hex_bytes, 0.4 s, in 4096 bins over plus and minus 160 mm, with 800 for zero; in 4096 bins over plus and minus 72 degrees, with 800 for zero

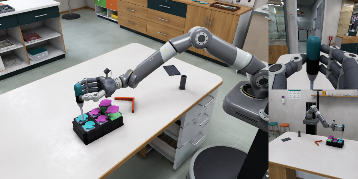R -246 638 874, -86 0 -50, -50 0 86, 29, tips 0 -27 175, 30 25 178, 0 25 178, -30 26 178. Base. Camera 915, 1 57 82, 100 -1 0

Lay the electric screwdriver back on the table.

9238975BF8BB7217E8E74800800800800800800800800800800800800800800800
